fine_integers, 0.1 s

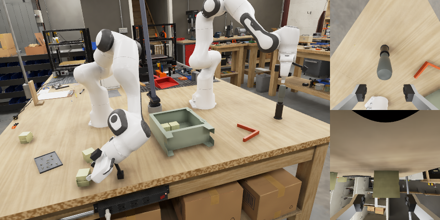R 632 -422 53, -17 -79 -58, 98 -20 -1, 68. L 432 666 245, 0 -1 -100, 70 -71 0, 62. Camera 1413 -332 582, -89 26 -37, 30 95 -5
63197,-42225,5250,18446,15039,-9498,6816,43195,66623,24461,29025,11889,-44,6243

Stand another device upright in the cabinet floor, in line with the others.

63216,-42165,5251,18447,15043,-9496,6816,43017,66671,23161,29054,11968,-37,6243
